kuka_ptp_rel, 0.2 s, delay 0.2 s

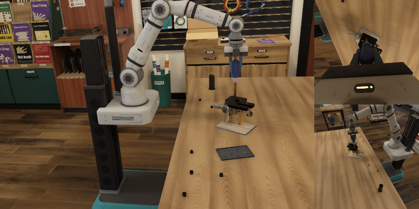R joints 5 24 86 0 70 86, 618 -44 299, 0 0 -100, 100 -1 0, 34. Torso joints 455. Base. Camera 529 -1617 758, -19 91 -38, 98 18 -7

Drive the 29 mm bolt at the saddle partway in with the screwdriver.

PTP_REL {A1 -0.04, A2 -0.24, A3 -0.15, A4 0.00, A5 0.38, A6 0.05}
GRIP(0.4)
